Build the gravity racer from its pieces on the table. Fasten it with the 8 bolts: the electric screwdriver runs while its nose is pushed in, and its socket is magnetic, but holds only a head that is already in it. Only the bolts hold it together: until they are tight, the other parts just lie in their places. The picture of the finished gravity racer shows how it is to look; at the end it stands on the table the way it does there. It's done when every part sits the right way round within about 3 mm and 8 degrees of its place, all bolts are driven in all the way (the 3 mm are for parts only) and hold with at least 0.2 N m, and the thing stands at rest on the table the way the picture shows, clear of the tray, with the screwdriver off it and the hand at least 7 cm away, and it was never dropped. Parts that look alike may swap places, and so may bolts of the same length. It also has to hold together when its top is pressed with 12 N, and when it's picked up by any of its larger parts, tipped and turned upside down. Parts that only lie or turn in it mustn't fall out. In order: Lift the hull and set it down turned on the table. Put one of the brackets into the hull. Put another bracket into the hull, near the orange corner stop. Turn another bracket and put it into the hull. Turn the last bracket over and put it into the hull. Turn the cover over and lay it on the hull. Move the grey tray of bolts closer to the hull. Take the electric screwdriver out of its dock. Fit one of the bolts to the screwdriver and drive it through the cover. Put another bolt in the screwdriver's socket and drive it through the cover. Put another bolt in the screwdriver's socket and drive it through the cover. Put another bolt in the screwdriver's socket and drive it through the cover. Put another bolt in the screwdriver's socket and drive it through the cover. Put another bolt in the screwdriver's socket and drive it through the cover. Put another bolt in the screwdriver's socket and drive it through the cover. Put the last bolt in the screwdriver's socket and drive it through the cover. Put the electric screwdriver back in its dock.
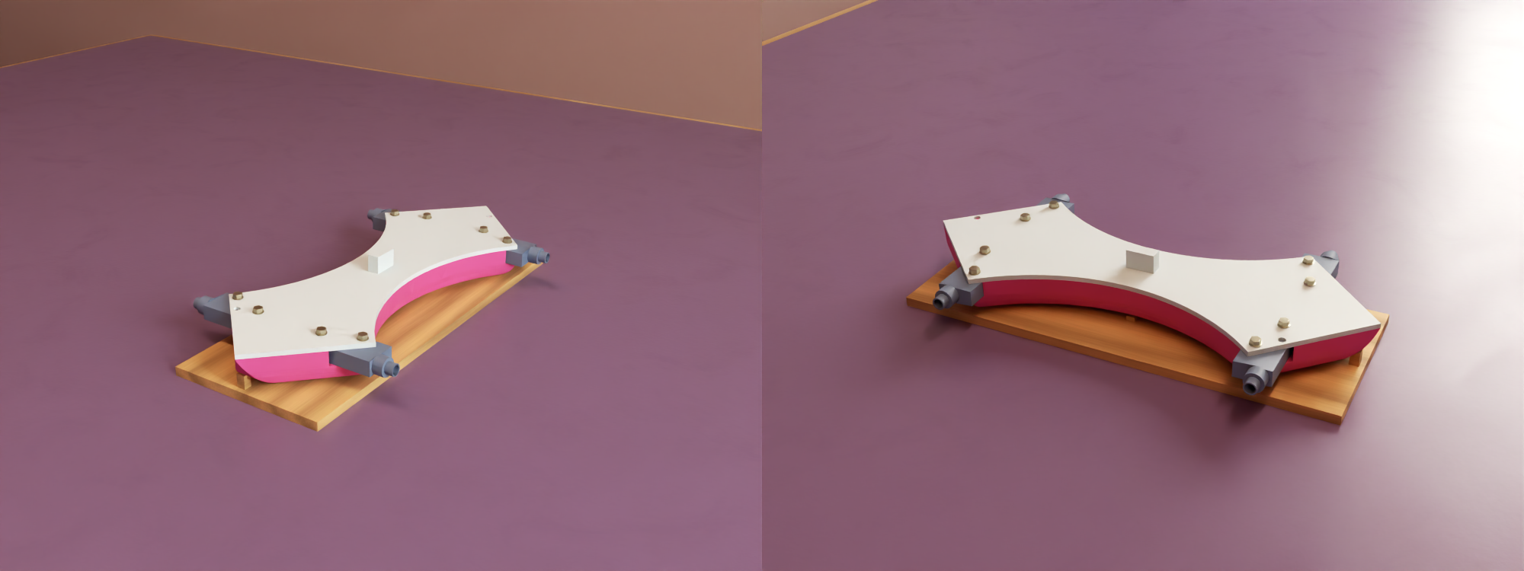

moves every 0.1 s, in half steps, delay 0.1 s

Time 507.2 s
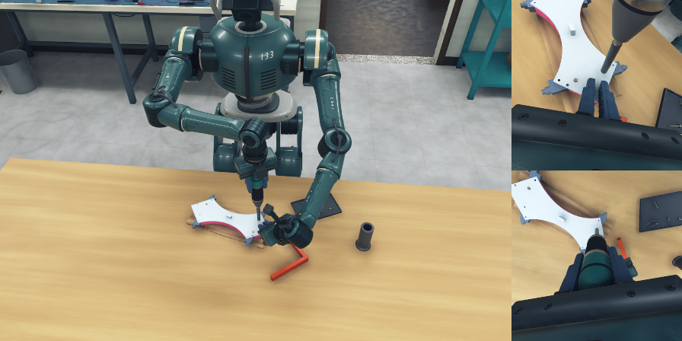C546 R489735457500600501593499537036e423684490 L494772450453563562580501559008e549716482

hold
R499512498
hold
hold
hold
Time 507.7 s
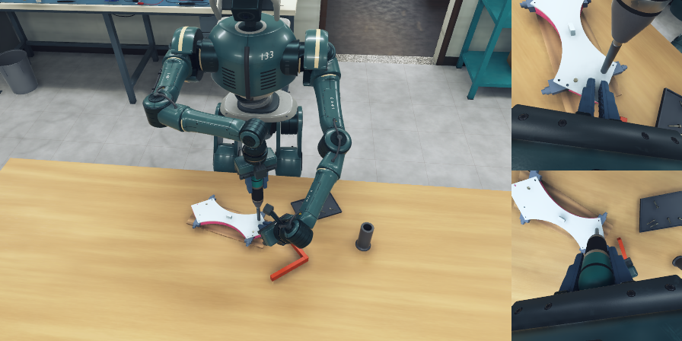C546 R489735457500600501593499537036e423684490 L494772450453563562580501559008e549716482

hold
hold
hold
hold
hold
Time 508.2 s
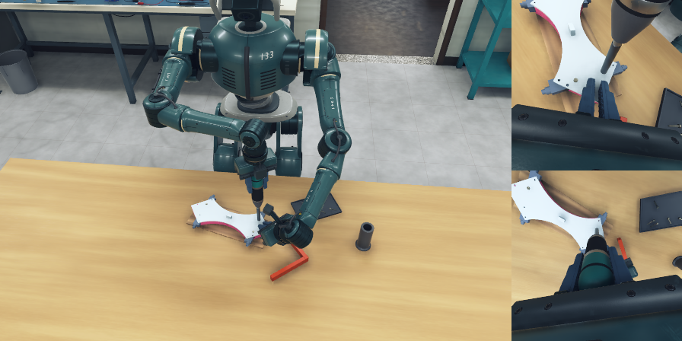C546 R489736457500600501593499537036e423684490 L494772450453563562580501559008e549716482

R500510500
R500512500
hold
R499510498
hold
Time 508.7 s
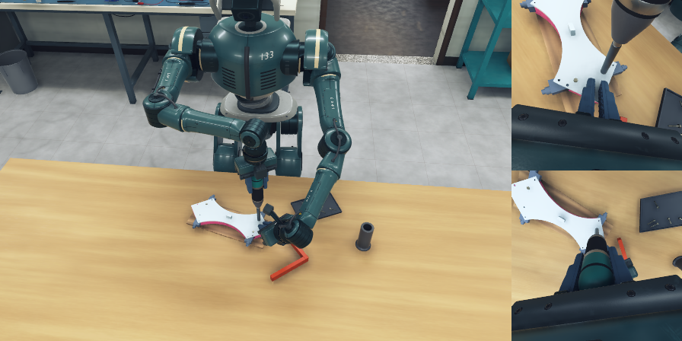C546 R489736457500600501593499537036e423684490 L494772450453563562580501559008e549716482

R499510498
hold
R499512498
hold
hold
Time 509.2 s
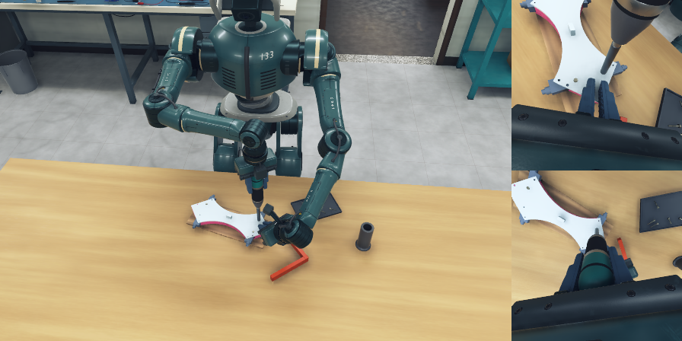C546 R489736457500600501593499537036e423684490 L494772450453563562580501559008e549716482

hold
hold
hold
hold
hold
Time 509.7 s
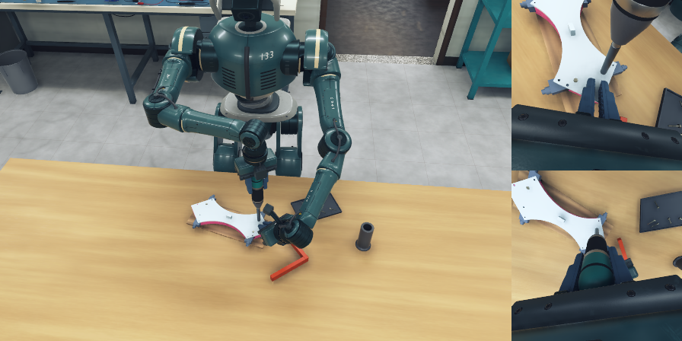C546 R489736457500600501593499537036e423685490 L494772450453563562580501559008e549716482

hold
hold
R499512498
hold
hold
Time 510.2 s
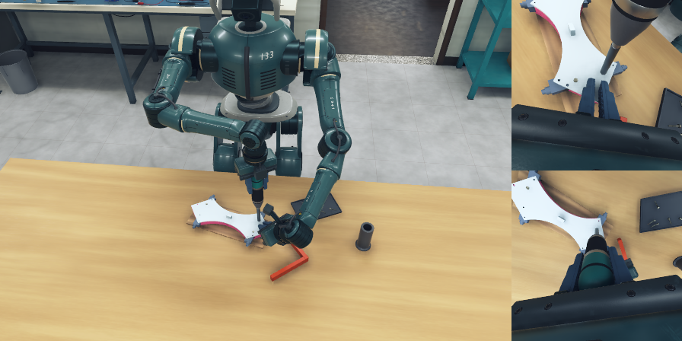C546 R489736457500600501593499537036e423685490 L494772450454563562580501559008e549716482

R499510498
hold
hold
hold
hold
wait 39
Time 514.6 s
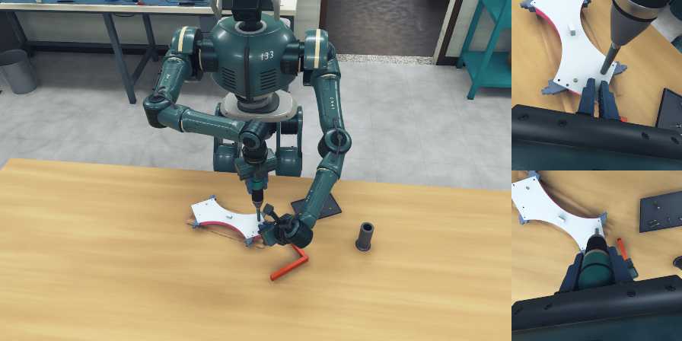C546 R489736457500600501593499537036e423685490 L494772450453563562580501559008e549716482

hold
hold
hold
hold
R499506498
R499502498
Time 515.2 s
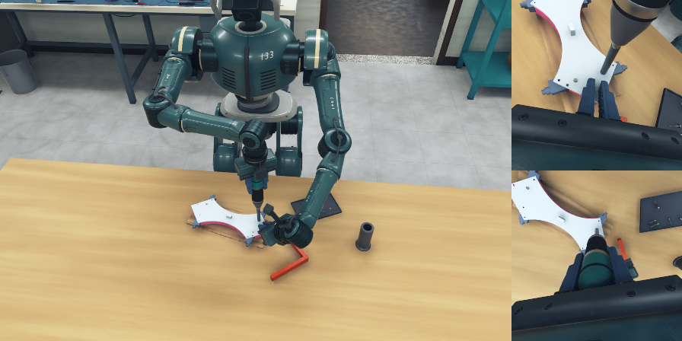C546 R489736457500600501593499537036e423685490 L494772450453563562580501559008e549716482

R499494498
R499488498
R499484498
R499474498
R500476500 L501500502
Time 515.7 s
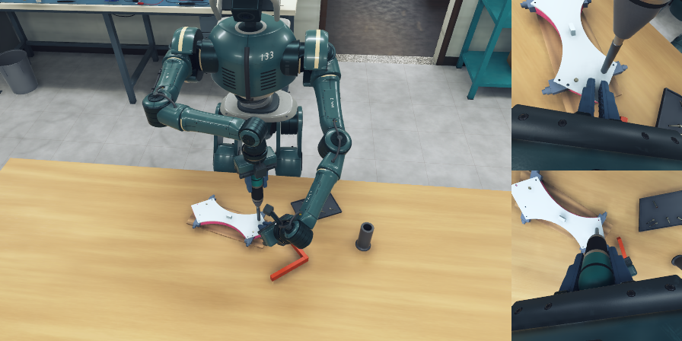C546 R489733457501600501593499537036e423684490 L494772450453563562580501559008e549716482

R500484500 L503492501501500497500
R500484500 L509476501501494493500
R499480503 L519460503503488486500
R497474514 L543460510509472470500
R490470528 L564466516515456453505
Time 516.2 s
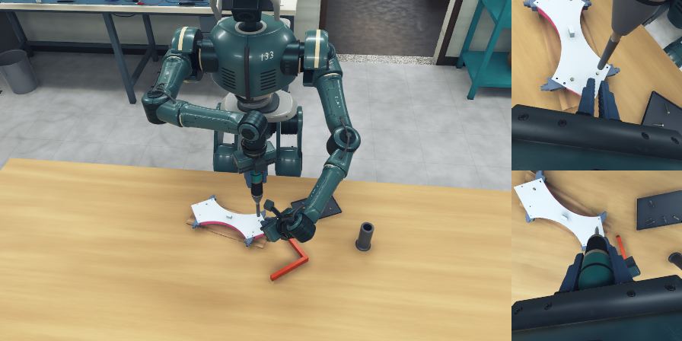C546 R489729458500600501593499537036e423681490 L497766450455566560576492565008e555714482

R480470550 L572472522516444445500e602460520
R469474570 L574474525517438443500
R462478579e443484513 L570482527516432441497
R462482584 L563488525513430443500
R463486583 L557490528512428447500
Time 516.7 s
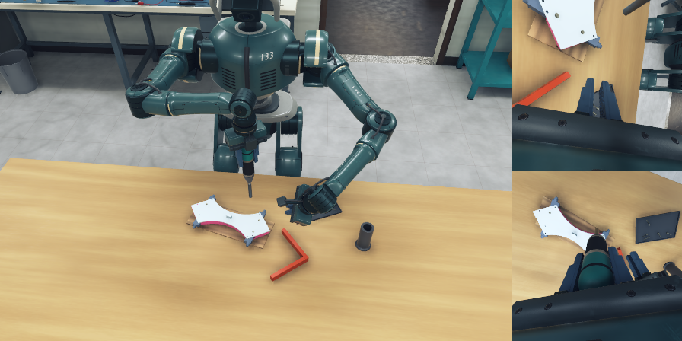C546 R482722474501600500593499537036e412677492 L516759457463581547515456588010e581704487

R467486577500500500500 L551492528509426450500
R476488560 L545500529508422451500
R486492539 L536504528505420455500
R494496518 L528508530502420458505
R498498505 L522512532501418461500
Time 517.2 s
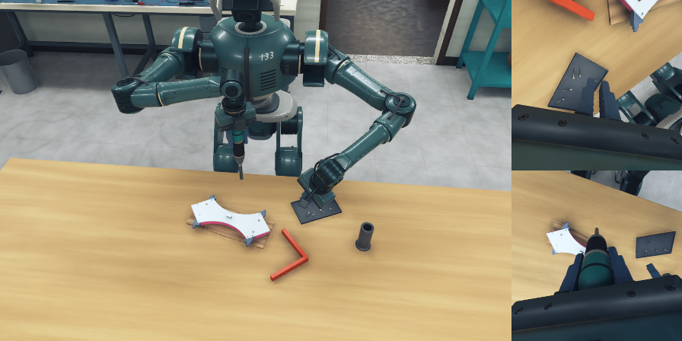C546 R475720490500600500593499537036e402676496 L528759465476592529435462566010e596697496

L516516532498416464500
L509522535497416467500
L500526537495414472500e508496508
L494530537491414473500
L487532536488414477500
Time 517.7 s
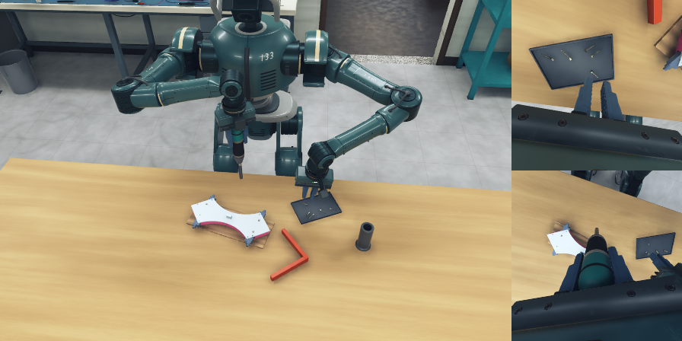C546 R475720490500600501593499537036e402676496 L530764475490599511401490497015e601694501

L480534535488420481503
L483528527490438487500
L489518515492458492496
L495508509496478495500
hold
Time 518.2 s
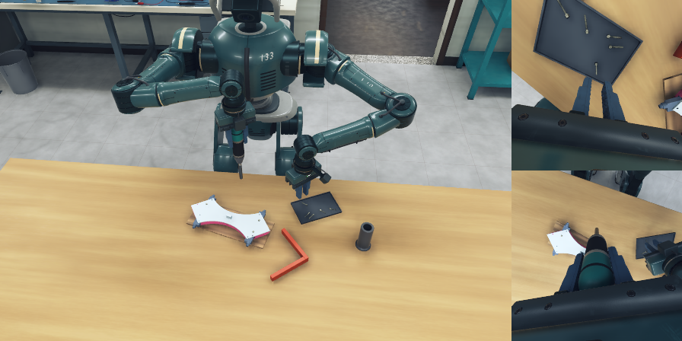C546 R475720490500600501593499537036e402676496 L526771482501600499417500444014e598699498

hold
hold
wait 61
L500502500
L503510497
L507520495501498502500
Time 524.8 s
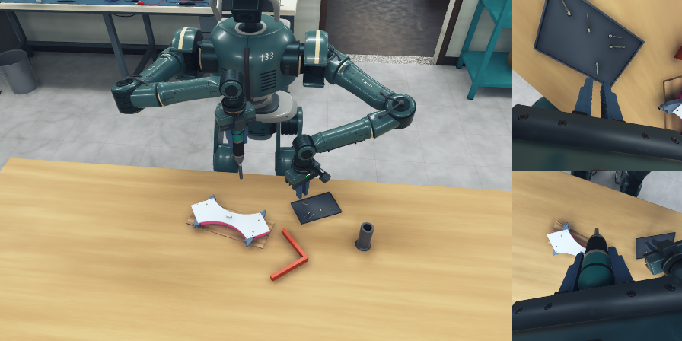C546 R475720490500600501593499537036e402676496 L526772482501600499418501443014e597699498

L508530494
L508534492
L504528494
L504520498
L502514499
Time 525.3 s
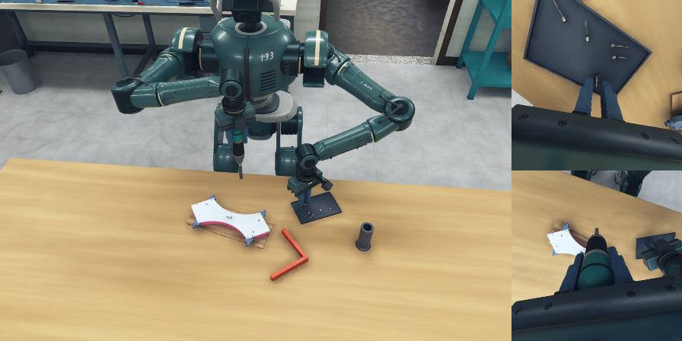C546 R475720490500600501593499537036e402676496 L528779480501600500418500443014e597702499

L500512500
hold
hold
L500502500501500502496
hold
hold
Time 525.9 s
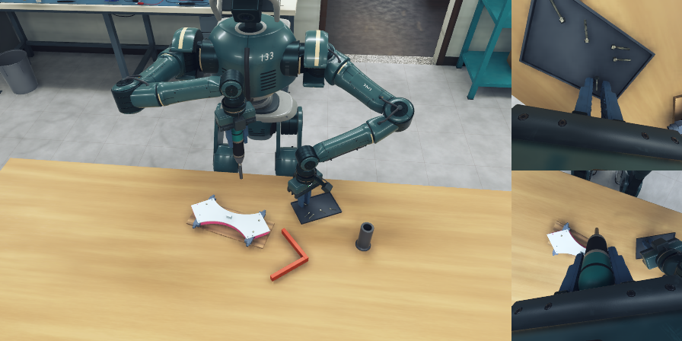C546 R475720490500600500593499537036e402676496 L528781480500600499418500443014e597703499

L501504502500500500505
Le497494497
hold
hold
hold
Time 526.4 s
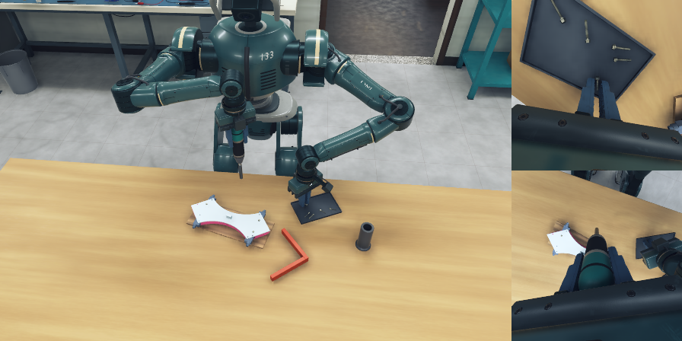C546 R475720490500600500593499537036e402675496 L528781480500600499418500443009e597702499

L498504501500500500497
hold
hold
hold
L500504500500500500495
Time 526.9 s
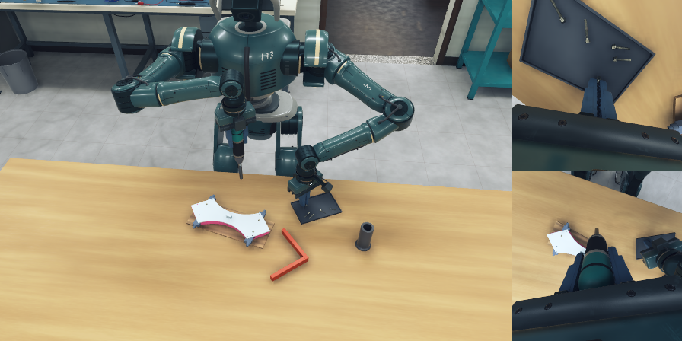C546 R475720490500600501593499537036e402676496 L528781480501600499418500443003e597702499

hold
hold
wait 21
L500502500
L501494502
L498484501501502502500
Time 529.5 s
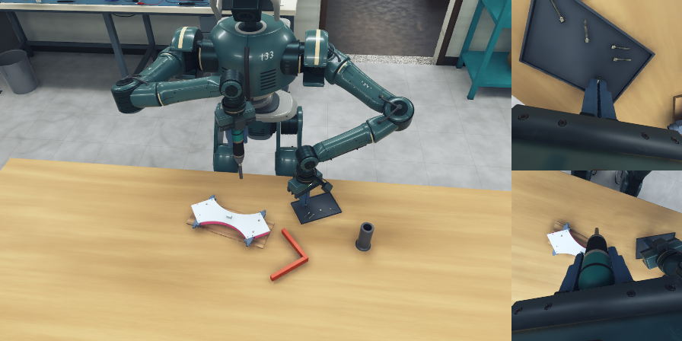C546 R475720490500600501593499537036e402676496 L528781480501600499418500443002e597702499

L489470494499512509500
L477462486498526516500
L461464480498544527500
L449468476497558538500
L442472475492562543500
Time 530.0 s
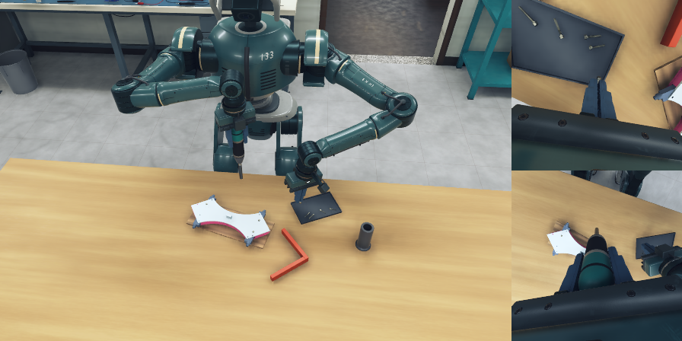C546 R475720490501600501593499537036e402676496 L521773477485599501407486465002e599699500

L441474479486564545500
L442476486480564545500
L444480491474562546500
L446484497469558546500
L446486501466556547500
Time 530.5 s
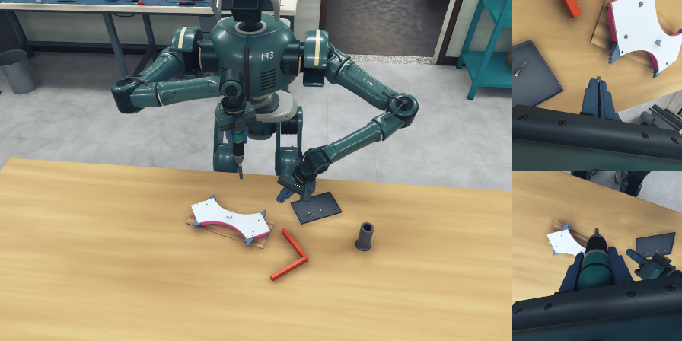C546 R475720490501600501593499537036e402676496 L506766473446584506419447526002e600701502

L447486507462552549500
L449488513458550548500
L451492518453546548500
L454496524449542550500
L452500531446536551500
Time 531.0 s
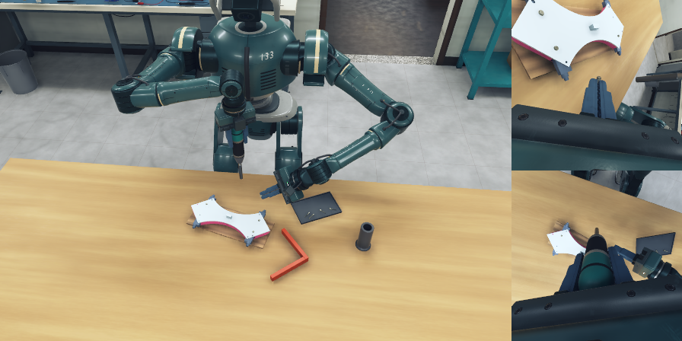C546 R475720490501600501593499537036e402676496 L492764476417555511471441576002e600712506

L454504535443530550500
L454506541441526551500
L460506545442520548500
L464504543451514543500
L469500535463508531500
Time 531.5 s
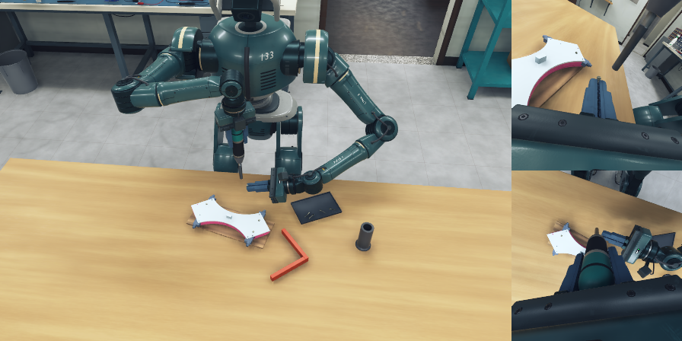C546 R475720490501600501593499537036e402676496 L481765487403518514511484598002e594734518

L479498522479504518500
L489496509492502506500
L495498504
L498498501
hold
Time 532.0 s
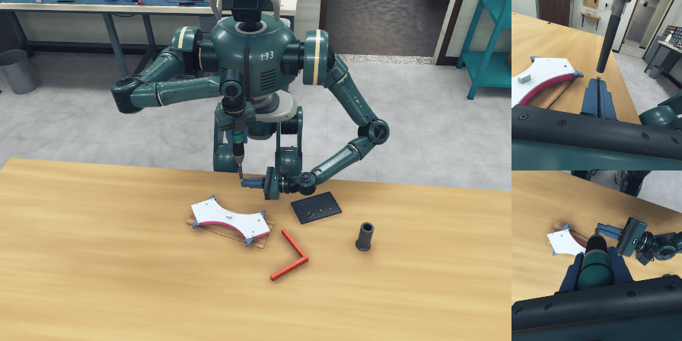C546 R475720490500600501593499537036e402676496 L477765491401509515515499599002e590741524

hold
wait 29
R501500502
R503504501
R503508503
R503508503
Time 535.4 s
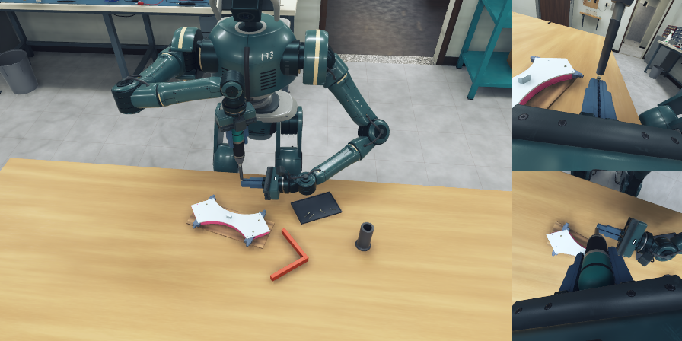C546 R476721490501600500593499537036e402676495 L477765491401509515515499599002e590741524

R501508502
R500510500
R500510500
R500512500 L500494500499500503500
R500510500
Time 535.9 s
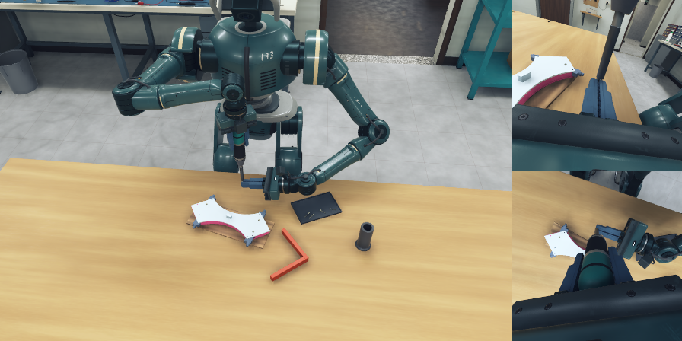C546 R476723491501600501593499537036e402677495 L477766491402510514514499599002e590741524

R500510500 L498494501
hold
hold
hold
hold
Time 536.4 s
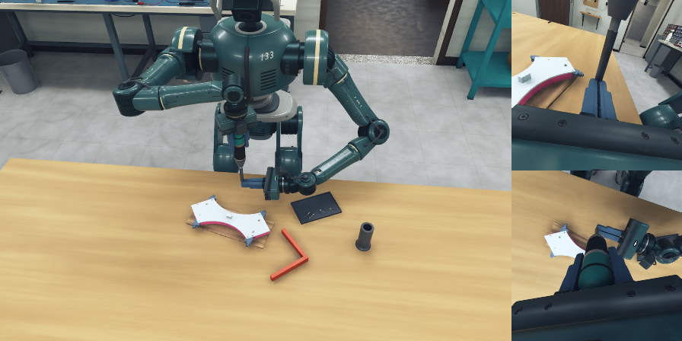C546 R476724490500600500593500537036e402678495 L477765491402510515515500599002e590741524

R500502500
R500498500
R501494502
R501492502
R501494502
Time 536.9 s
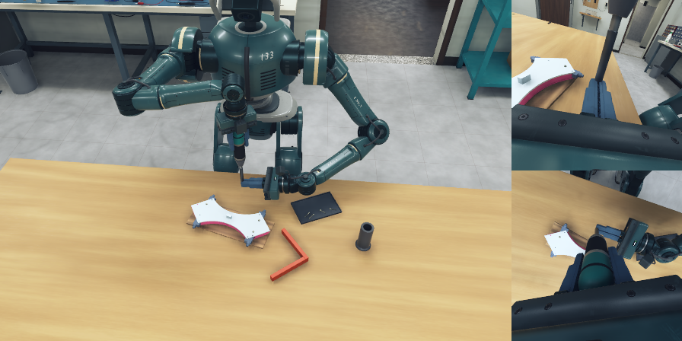C546 R476723490500600500593500537036e402677495 L476765491401509515515500599001e590741524

hold
hold
hold
hold
hold
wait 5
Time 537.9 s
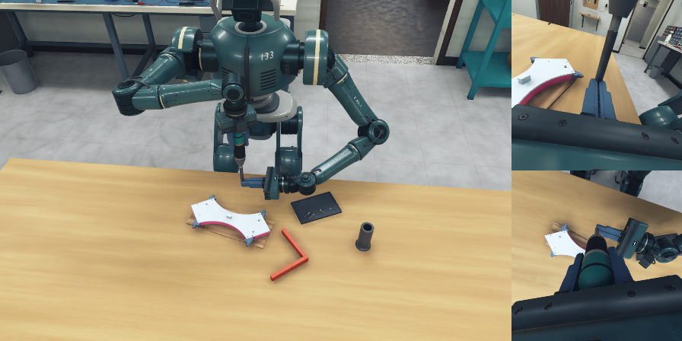C546 R476723490500600500593500537036e402677495 L476765491401509515515500599001e590741524

hold
hold
hold
hold
hold
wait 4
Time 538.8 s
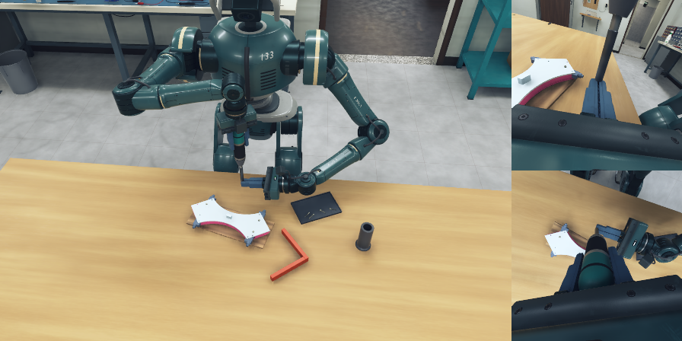C546 R476723490500600500593500537036e402677495 L476765491401509514515500599001e590741524

hold
hold
hold
hold
hold
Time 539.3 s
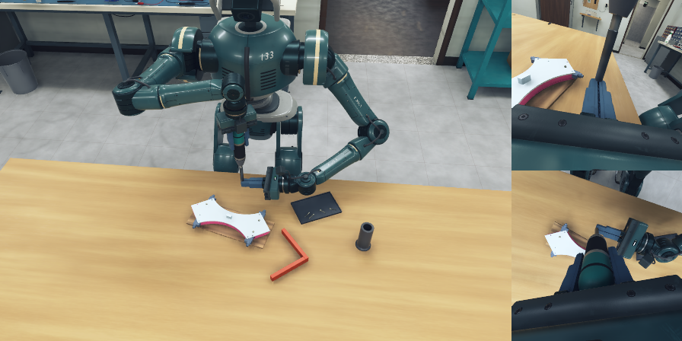C546 R476723490500600500593500537036e402677495 L476765491401509514515500599001e590741524

hold
hold
hold
hold
hold
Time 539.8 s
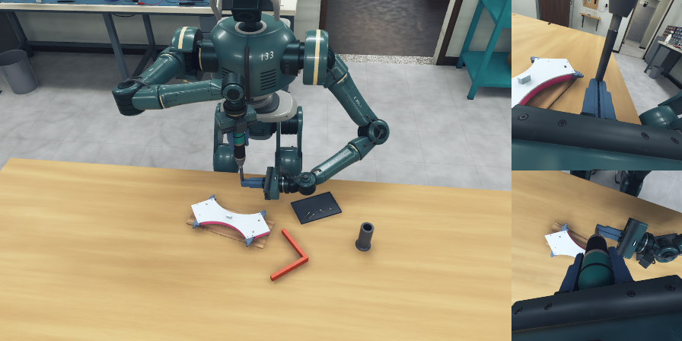C546 R476723490500600500593500537036e402677495 L476765491401509514514500599001e590741524

hold
L500500500500500500514
L500500500500500500507
hold
R500496500
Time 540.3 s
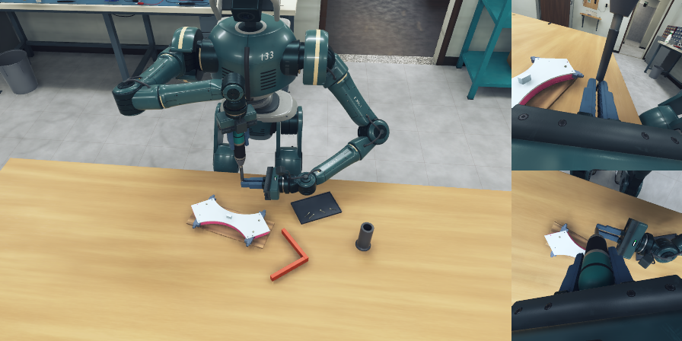C546 R476723491501600501593499537036e402677495 L477765491401509514514500599006e590741524

L501500502500500500504
hold
L500500500
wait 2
L506500499
R497498499 L513500499
